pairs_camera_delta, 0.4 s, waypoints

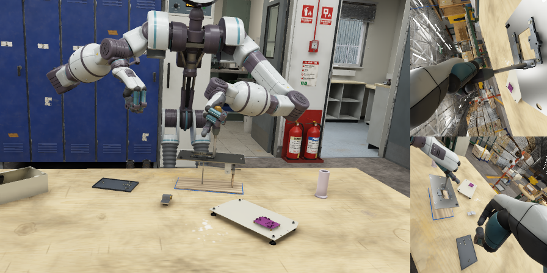R -264 -88 1367, -7 97 24, 66 22 -72, 0, tips 24 46 134, 27 71 136, 9 54 93. L 90 -38 1327, 60 58 -54, 70 -7 71, 0, tips 85 -118 98, 31 -40 86, 8 -44 69. Base. Camera 532, 6 -97 -24

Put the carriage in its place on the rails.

R: position x=+1 y=+1 z=+0 rotation rx=+0.0 ry=+0.3 rz=-0.2 thumb thumb_x=+0 thumb_y=-2 thumb_z=+0 index index_x=+0 index_y=+1 index_z=+0 middle middle_x=+0 middle_y=+0 middle_z=+0 | L: position x=-1 y=-33 z=-8 rotation rx=+0.0 ry=+0.0 rz=+0.2 thumb thumb_x=-2 thumb_y=+0 thumb_z=+1 index index_x=+0 index_y=-1 index_z=-6 middle middle_x=+0 middle_y=-5 middle_z=-1 | base forward=+0 left=+0 turn_left=+0.0
